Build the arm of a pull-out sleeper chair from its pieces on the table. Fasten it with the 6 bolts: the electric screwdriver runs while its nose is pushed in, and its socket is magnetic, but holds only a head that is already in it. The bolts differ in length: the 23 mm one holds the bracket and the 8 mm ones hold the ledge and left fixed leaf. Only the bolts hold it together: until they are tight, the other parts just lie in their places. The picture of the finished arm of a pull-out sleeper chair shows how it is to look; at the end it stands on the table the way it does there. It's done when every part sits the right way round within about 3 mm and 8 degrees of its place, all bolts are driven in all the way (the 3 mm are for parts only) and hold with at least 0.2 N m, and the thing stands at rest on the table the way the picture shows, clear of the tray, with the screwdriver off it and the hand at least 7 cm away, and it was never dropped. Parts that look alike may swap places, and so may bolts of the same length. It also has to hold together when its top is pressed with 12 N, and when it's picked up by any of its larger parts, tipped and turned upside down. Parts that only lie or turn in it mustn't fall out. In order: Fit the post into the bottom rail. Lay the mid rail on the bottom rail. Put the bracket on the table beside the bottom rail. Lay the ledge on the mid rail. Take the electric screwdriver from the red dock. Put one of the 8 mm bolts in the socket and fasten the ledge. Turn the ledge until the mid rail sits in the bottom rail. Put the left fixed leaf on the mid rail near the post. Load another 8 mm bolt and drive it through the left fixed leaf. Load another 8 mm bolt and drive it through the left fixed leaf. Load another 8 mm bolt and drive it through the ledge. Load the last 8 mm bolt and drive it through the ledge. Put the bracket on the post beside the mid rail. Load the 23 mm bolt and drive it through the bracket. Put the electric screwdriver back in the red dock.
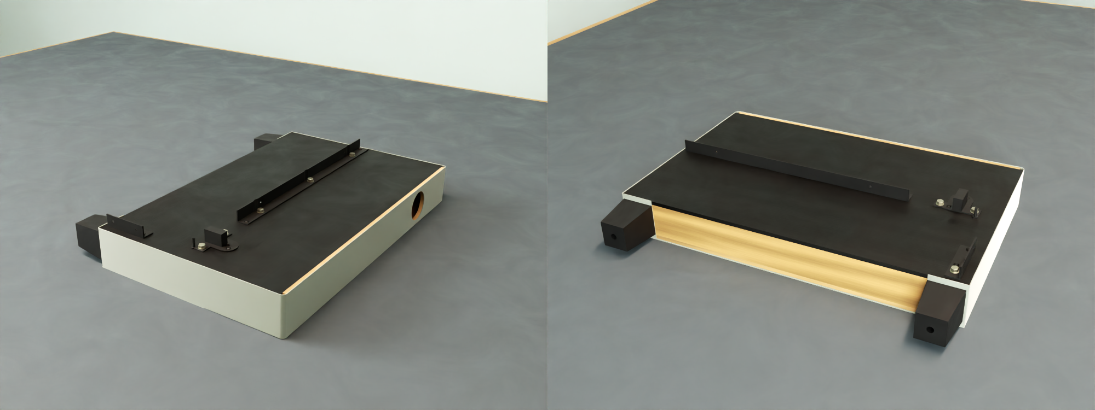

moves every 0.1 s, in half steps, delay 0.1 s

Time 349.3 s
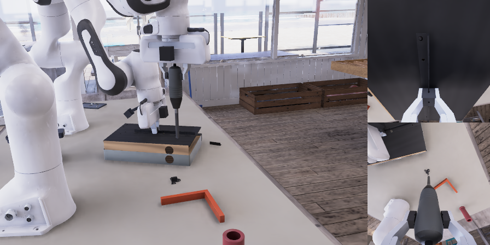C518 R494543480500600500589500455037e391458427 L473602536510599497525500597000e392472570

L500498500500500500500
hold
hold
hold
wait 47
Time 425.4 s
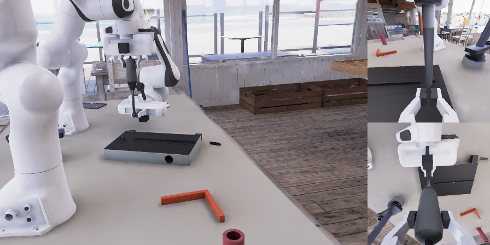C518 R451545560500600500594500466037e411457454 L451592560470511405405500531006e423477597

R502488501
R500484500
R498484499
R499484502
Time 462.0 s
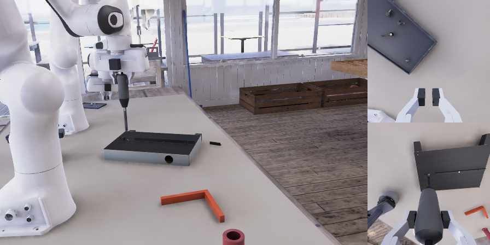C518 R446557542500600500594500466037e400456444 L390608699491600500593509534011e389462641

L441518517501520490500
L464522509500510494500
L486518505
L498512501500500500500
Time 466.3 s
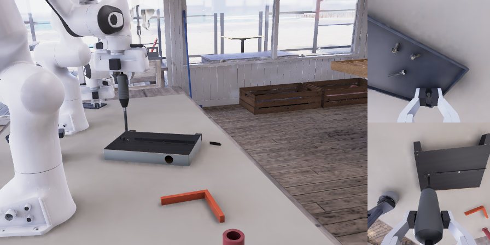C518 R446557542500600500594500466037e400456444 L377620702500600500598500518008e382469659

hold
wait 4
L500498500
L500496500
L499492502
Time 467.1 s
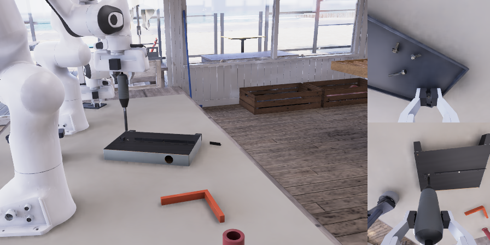C518 R446557542500600500594500466037e400456444 L377619702500600500598500518006e382469659

L499486504
L498486514
L496490532
L494498540
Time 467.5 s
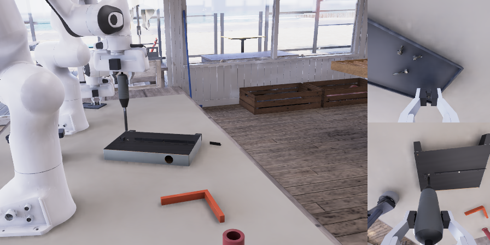C518 R446557542500600500594500466037e400456444 L377617704500600500598500518006e383468656

L495504534
L498508522
L499510510
L499508504
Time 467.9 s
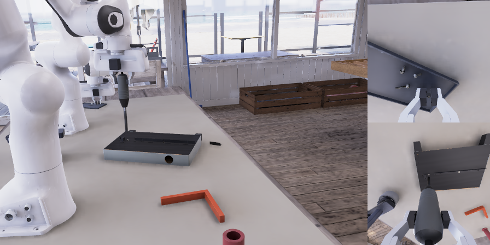C518 R446557542500600500594500466037e400456444 L376618711500600500598500518006e383470659

L500506500
L500504500
hold
L500500500500500500505
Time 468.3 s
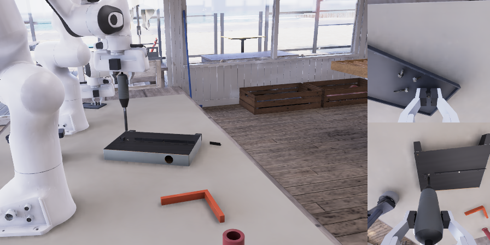C518 R446557542500600500594500466037e400456444 L376619711500600500598500518006e383471660

L500500500
hold
hold
hold
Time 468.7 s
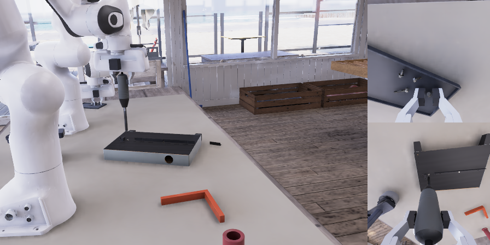C518 R446557542500600500594500466037e400456444 L376619711500600500598500518011e383471661

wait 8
L500496500
L500490500500500500503
L502478494
L502472484
L504474478
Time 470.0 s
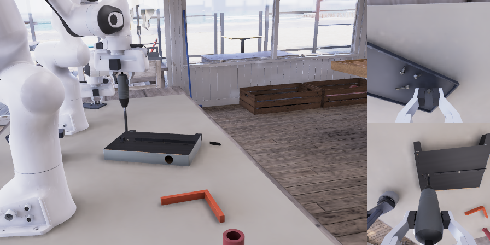C518 R446557542500600500594500466037e400456444 L376617710500600500598500519011e383469658

L504484476500500500503
L502492484500500500503
L502498494500500500497
hold
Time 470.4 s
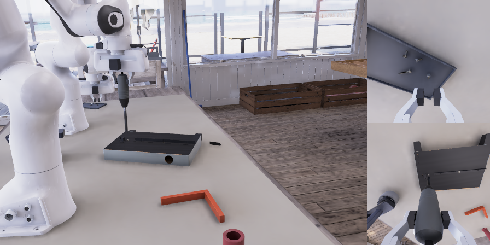C518 R446557542500600500594500466037e400456444 L377613706500600501598500518014e382466652

hold
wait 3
L500500500500500500503
hold
hold
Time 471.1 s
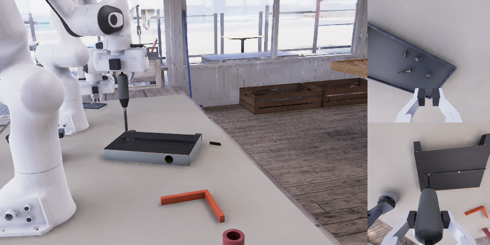C518 R446557542500600500594500466037e400456444 L377613706500600500598500518011e382466652

L500500500500500500497
hold
hold
hold
hold
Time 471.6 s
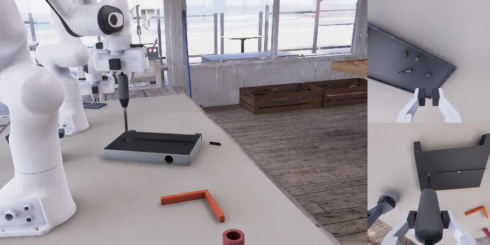C518 R446557542500600500594500466037e400456444 L377613706500600501598500518010e382466652

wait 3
L500500500500500500503
hold
hold
L500500500500500500497
L500502500
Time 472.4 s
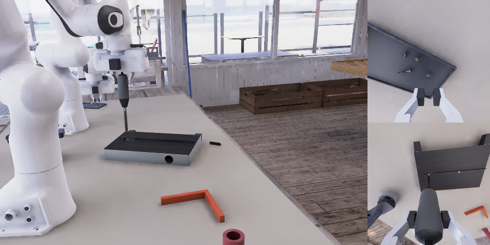C518 R446557542500600500594500466037e400456444 L377613706500600501598500518013e382466652

L501506498500502500500
L499508498
L498510499500504500500
L499510502
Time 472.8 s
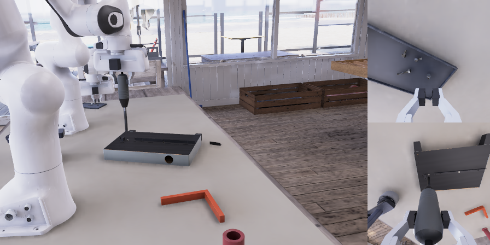C518 R446557542500600500594500466037e400456444 L377614706500600500598500518010e382466654

L500512500
L502510501500502500503
L500510500
L500508500
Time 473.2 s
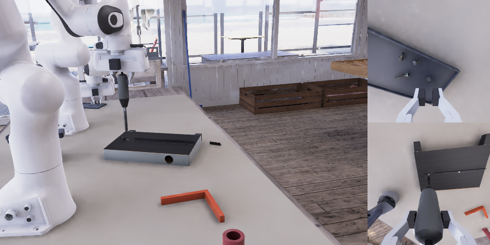C518 R446557542500600500594500466037e400456444 L377616706500600500599500516010e382468656

L500508500500500500497
L500506500
L500506500
L500504500
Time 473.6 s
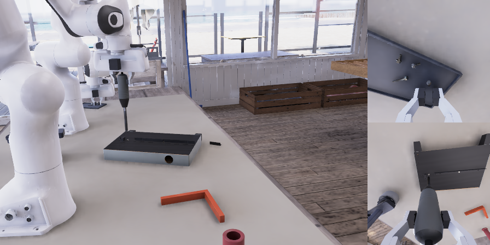C518 R446557542500600500594500466037e400456444 L377618706500600500599500516010e382469658

L500504500
hold
L500502500
L498502499500500500503
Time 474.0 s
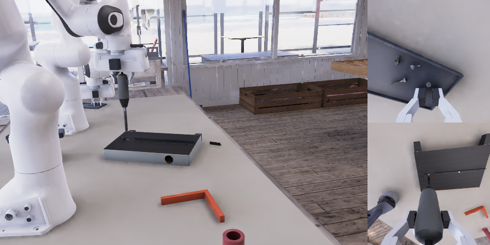C518 R446557542500600500594500466037e400456444 L377619706500600500599500515010e382469659

hold
L500502500
L502500501500500500497
hold
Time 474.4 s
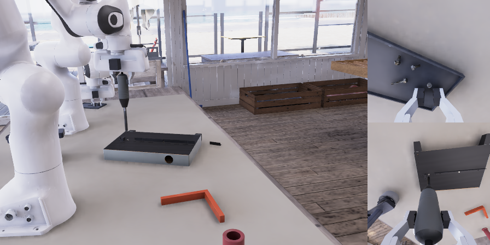C518 R446557542500600500594500466037e400456444 L377619706500600500599500515013e382470659

hold
hold
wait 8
L500500500500500500497
L500500500500500500506
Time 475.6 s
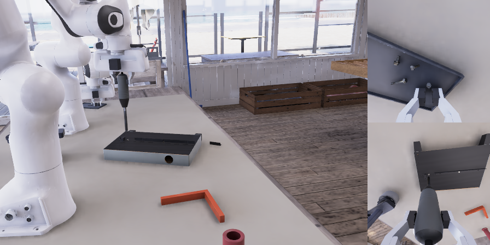C518 R446557542500600500594500466037e400456444 L377619706500600500599500515010e382470659

L500500500500500500507
hold
hold
hold
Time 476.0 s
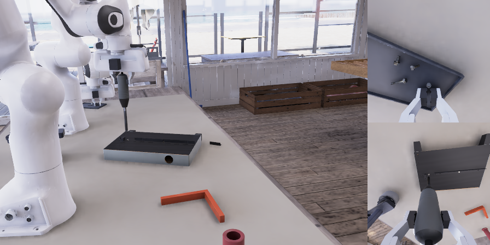C518 R446557542500600500594500466037e400456444 L377619706500600500599500515004e382470659

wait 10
L499500502
L499500504
L499500504
L499500504
L499502502
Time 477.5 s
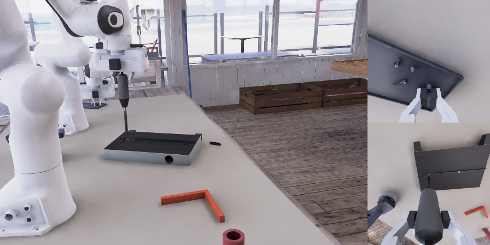C518 R446557542500600500594500466037e400456444 L377619706500600500599500515004e382470660

hold
hold
hold
L500500500500500500497
hold
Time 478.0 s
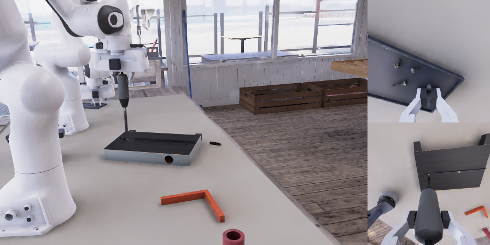C518 R446557542500600500594500466037e400456444 L377620707500600500599500515004e382470660

hold
hold
hold
L500500500500500500506
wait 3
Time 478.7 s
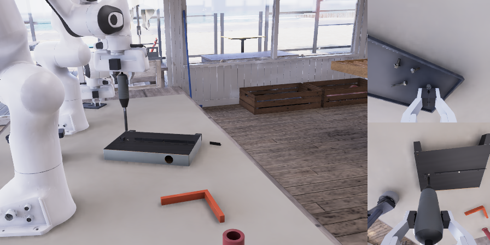C518 R446557542500600500594500466037e400456444 L377620707500600500599500515001e382470660

hold
hold
hold
hold
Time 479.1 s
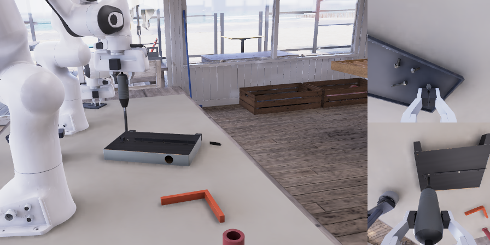C518 R446557542500600500594500466037e400456444 L377620707500600500599500515002e382470660

hold
hold
hold
hold
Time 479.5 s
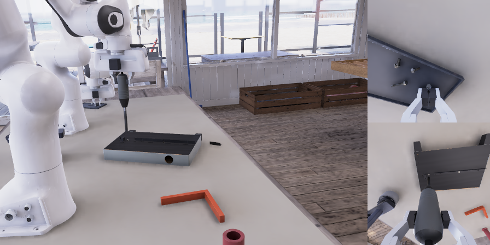C518 R446557542500600500594500466037e400456444 L377620707500600500599500515002e382470660

hold
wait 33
L500498500
L500492500
L500484500
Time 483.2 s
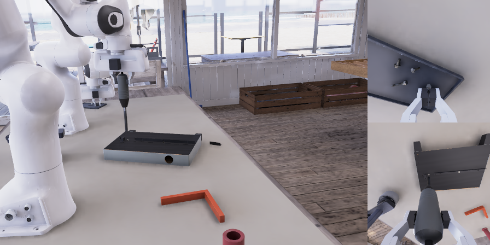C518 R446557542500600500594500466037e400456444 L377619707500600500599500515002e382470660

L504472499500498500500
L511462497498494501500
L539464488491482502500
L567476474483470502500
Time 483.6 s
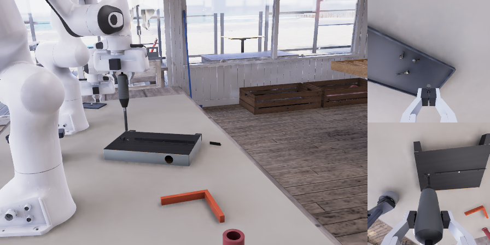C518 R446557542500600500594500466037e400456444 L379613706500600499598500519002e383466653

L588488466479464503500
L597490464479462503500
L599488462479460503500
L596488459479458503500
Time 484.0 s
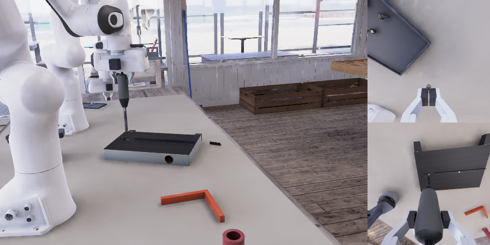C518 R446557542500600500594500466037e400456444 L394610700499599486591506542002e388464646

L593490455478458504500
L592490452478460506500
L589490447477462508500
L584490442477462510500
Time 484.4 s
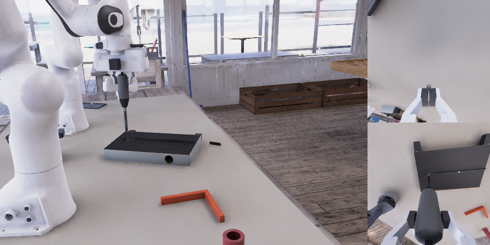C518 R446557542500600500594500466037e400456444 L416608689502595470571520568002e392463642

L579490436476462512500
L574490431477462517500
L571490428476462519500
L568490423476464520500
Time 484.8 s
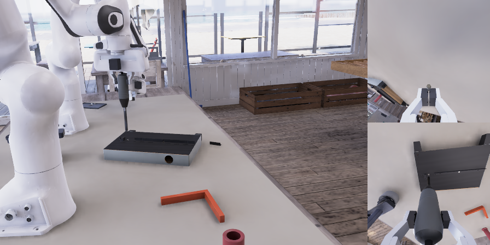C518 R446557542500600500594500466037e400456444 L433606675501589455546539580002e396464639

L565490418475466522500
L560488415475466524500
L552488415476468527500
L548488413478470527500
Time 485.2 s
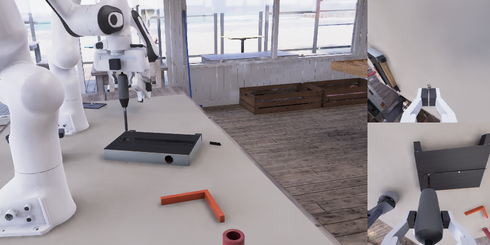C518 R446557542500600500594500466037e400456444 L446604658499580441516559579002e401464637

L541490408477470531500
L534492404479472534500
L528490402478474536500
L524488401478476537500
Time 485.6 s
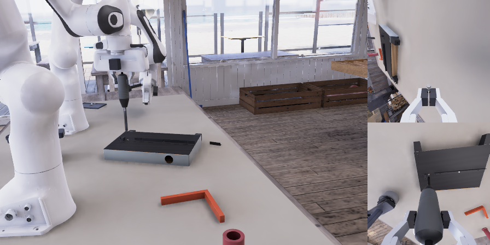C518 R446557542500600500594500466037e400456444 L454601638494570429484570570002e405465634

L519488399479476540500
L513488396480478542500
L507490398480480542500
L500490399482482545500
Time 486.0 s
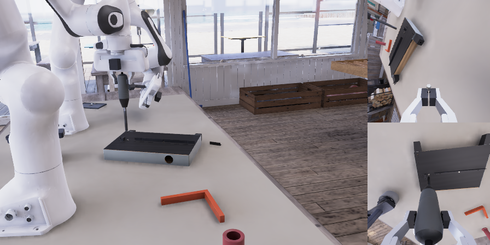C518 R446557542500600500594500466037e400456444 L457599617488556418451568554002e409466630

L494490399484484545500
L490490400485486548500
R500490508500502500500 L481490400485490550500
R499478518500504500500 L477488401485492550500
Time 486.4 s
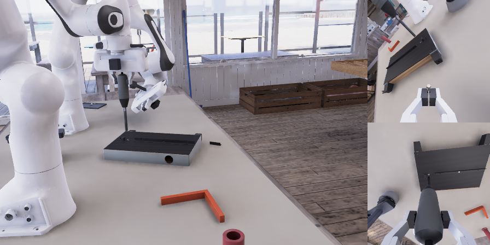C518 R446557542500600500594500466037e400456444 L456597599481544412428554542002e413468627

R498460537502506499500 L473486402486492552500
R499444551502510499500 L468488402488494553500
R497432564502512499500 L465488406488494551500
R497430565504512499500 L468490411487494548500
